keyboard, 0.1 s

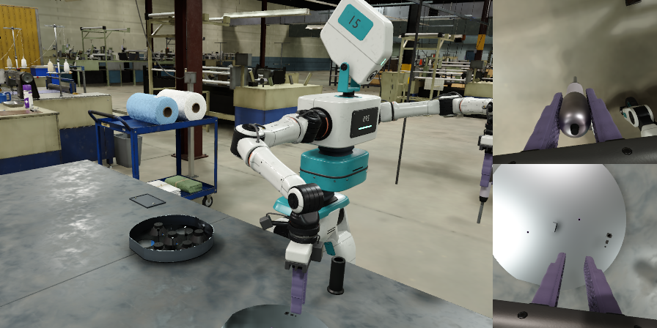R 136 554 804, 0 100 1, 33 -1 94, 30. L 845 404 1311, 1 100 0, -74 0 -68, 36. Base. Camera 1409, 1 27 96, 100 -3 0

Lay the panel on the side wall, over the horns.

R> a13 f6 s8 e2 L> x35
